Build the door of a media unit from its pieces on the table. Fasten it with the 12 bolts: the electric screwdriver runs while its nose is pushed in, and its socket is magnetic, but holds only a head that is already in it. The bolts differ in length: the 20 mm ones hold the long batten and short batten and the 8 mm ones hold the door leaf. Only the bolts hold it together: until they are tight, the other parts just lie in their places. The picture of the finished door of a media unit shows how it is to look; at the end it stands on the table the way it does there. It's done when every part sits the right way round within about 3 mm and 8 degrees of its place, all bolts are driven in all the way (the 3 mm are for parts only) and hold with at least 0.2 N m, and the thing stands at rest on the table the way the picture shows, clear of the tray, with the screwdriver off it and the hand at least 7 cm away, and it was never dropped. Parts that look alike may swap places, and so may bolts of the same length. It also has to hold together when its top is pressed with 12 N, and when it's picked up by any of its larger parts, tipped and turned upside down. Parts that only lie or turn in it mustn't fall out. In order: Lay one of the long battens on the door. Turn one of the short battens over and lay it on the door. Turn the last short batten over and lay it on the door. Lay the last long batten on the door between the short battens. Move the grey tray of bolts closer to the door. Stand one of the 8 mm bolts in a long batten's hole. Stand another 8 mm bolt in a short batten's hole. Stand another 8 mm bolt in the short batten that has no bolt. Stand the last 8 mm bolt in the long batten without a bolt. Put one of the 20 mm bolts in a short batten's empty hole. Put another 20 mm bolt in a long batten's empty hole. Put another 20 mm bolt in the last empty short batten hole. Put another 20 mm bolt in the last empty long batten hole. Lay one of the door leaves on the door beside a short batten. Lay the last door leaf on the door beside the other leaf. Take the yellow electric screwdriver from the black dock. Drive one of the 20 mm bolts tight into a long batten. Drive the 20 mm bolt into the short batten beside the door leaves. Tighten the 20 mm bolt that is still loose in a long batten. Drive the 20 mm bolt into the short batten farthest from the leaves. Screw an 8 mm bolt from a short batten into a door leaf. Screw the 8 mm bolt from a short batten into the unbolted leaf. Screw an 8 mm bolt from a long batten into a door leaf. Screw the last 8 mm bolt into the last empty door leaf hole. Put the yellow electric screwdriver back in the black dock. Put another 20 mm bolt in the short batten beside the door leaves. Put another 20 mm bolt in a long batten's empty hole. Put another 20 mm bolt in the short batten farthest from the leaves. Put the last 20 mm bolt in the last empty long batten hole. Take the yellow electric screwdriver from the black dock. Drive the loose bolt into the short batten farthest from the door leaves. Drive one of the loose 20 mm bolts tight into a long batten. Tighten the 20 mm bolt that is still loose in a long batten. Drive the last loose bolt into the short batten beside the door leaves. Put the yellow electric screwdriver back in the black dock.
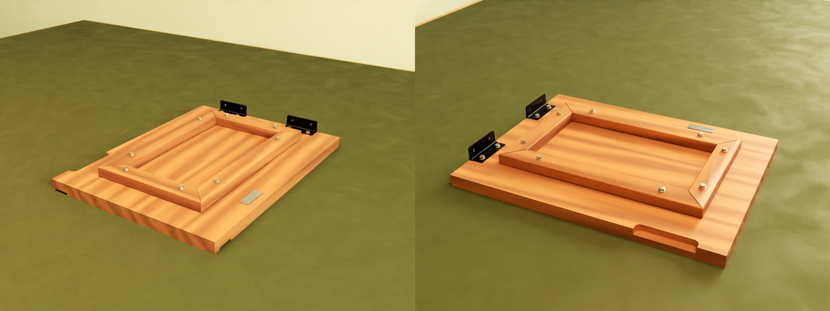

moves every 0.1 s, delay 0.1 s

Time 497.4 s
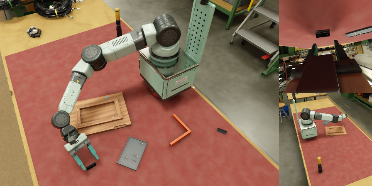C550 R443723337558565451564501577058e445660432

R502501505505470508504
R501501504503475507500
R502501504502481505500
R502500504501489503497
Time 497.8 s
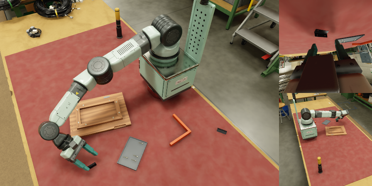C550 R443723339565573479530501595062e459660409

R502500502501495502500
hold
hold
hold
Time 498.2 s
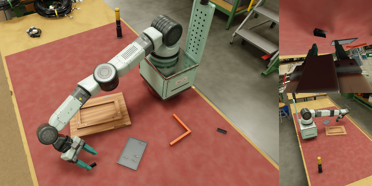C550 R444723340565575484523500597059e461660407

hold
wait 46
R503502497499499500500e509503491
R504503496
R503502497499499501500
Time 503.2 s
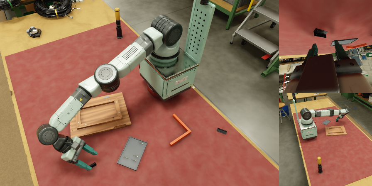C550 R445723339565575484523501597059e463661404

Re502500498
Re504501496
Re507502493
Re507502493
Re507502493
Re507502493
Re507502493
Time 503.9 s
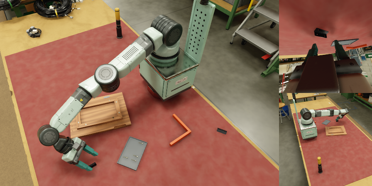C550 R445723339564575484522502597059e462660406

Re507502493
Re507502493
Re507502493
Re507502493
Re507502493
Re507502493
Re507502493
Re507502493
Re507502493
Re507502493
Re507502493
Re507502493
Re507502493
Re507502493
Re507502493
Re507502493
Re507502493
Re507502493
Re507502493
Re507502493
Re507502493
Re507502493
Re507502493
Re507502493
Re507502493
Re507502493
Re507502493
Re507502493
Re507502493
Re507502493
Re507502493
Re507502493
Re507502493
Re507502493
Re507502493
Re507502493
Re507502493
Re507502493
Re507502493
Re507502493
Re507502493
Re507502493
Re507502493
Re507502493
Re507502493
Re507502493
R500499500500500500460
R501493500500500500460
R503484502500500500460
R503476504500500500460
R503468505500500500460
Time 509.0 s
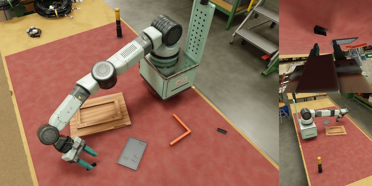C550 R446719339564575484522502598033e454655413

R502463504
R502462505
R503465505
R504472504
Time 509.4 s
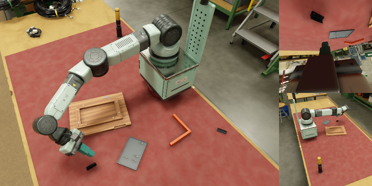C550 R447705341564575484522502598000e448645421

R503482502
R501491501
hold
hold
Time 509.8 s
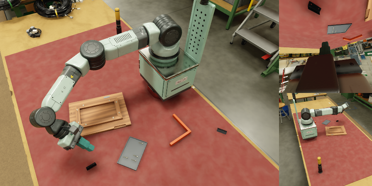C550 R448698342564575484522502598000e447642423

hold
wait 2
R498500499501501501500
R495501498501503504500
R492502497502505506500
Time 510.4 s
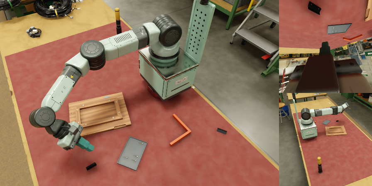C550 R447698342562577484524501597000e447642423

R488502496502507508500
R484502494502509511500
R480502494502511513500
R476501494501513515500e498479507
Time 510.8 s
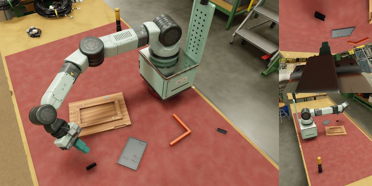C550 R441699340548585479535503594000e446637425

R472501494500514516500
R468498493499514518500
R467497492497514519500
R464495492494513520500e501473507
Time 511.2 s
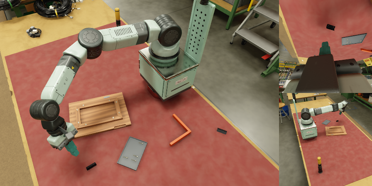C550 R428699337521593471551515585000e445628428

R463492492492512521500
R463488492490510521500
R466483493488509520500e503472509
R469479494486507518500
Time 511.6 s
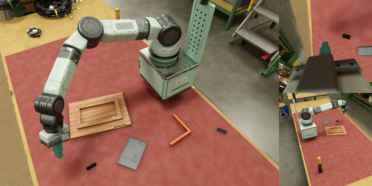C550 R413694333488590457555542572000e446617431

R474476496485504516500e507469510
R480474499484501514500
R488472501483499511500
R497473502483495509500
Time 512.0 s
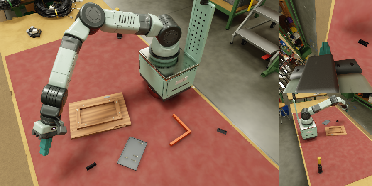C550 R404684332470573439546567558000e449604436

R508475495487485512500
R519482480494473520500e512485489
R527491468500466526500
R536497465503463528500e513499472
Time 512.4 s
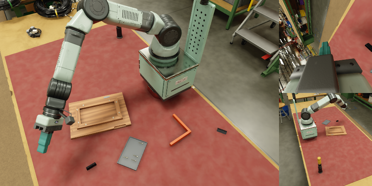C550 R411676325477558422506581559000e455596432

R540502470505462528500
R544508475506460527500e511503477
R546512482508460525500
R543517491509462524500e513501478
